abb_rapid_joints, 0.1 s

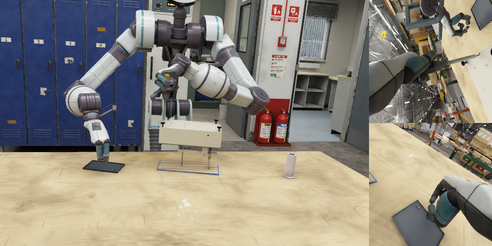R joints 30 43 -14 99 47 -61 9, 687 -361 46, -2 12 -99, 99 17 0, 0, tips 24 46 133, 27 71 136, 8 55 92. L joints 63 23 -66 126 -11 -74 -13, 657 -92 338, 90 27 -35, -32 94 -10, 0, tips 84 -117 98, 31 -44 86, 7 -46 75. Torso joints 517. Base. Camera 1963 -282 532, -95 18 -24, 17 98 6
T_ROB_R: MoveAbsJ [29.5,42.9,-14.4,98.7,46.5,-60.5,8.9], vmax, fine, tool0;
T_ROB_R: g_MoveTo 0.0;
T_ROB_R: Set_thumb [24.1,45.8,133.0];
T_ROB_R: Set_index [27.0,70.8,135.7];
T_ROB_R: Set_middle [8.1,54.7,92.4];
T_ROB_L: MoveAbsJ [63.0,23.1,-65.8,126.3,-10.6,-74.2,-13.2], vmax, fine, tool0;
T_ROB_L: g_MoveTo 0.0;
T_ROB_L: Set_thumb [84.4,-117.4,97.8];
T_ROB_L: Set_index [31.0,-44.4,86.1];
T_ROB_L: Set_middle [7.5,-45.8,75.3];
Set_torso [516.9];
Set_base [0.0,0.0,0.0];

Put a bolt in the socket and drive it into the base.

T_ROB_R: Set_thumb [23.7,45.9,133.0];
T_ROB_R: Set_index [26.9,70.7,135.6];
T_ROB_R: Set_middle [8.0,54.9,92.5];
T_ROB_L: MoveAbsJ [63.0,22.6,-65.9,126.2,-10.6,-74.5,-13.2], vmax, fine, tool0;
T_ROB_L: Set_thumb [83.6,-117.1,99.1];
T_ROB_L: Set_index [31.3,-45.1,82.1];
T_ROB_L: Set_middle [7.5,-48.9,70.5];
Set_base [0.2,0.0,0.0];
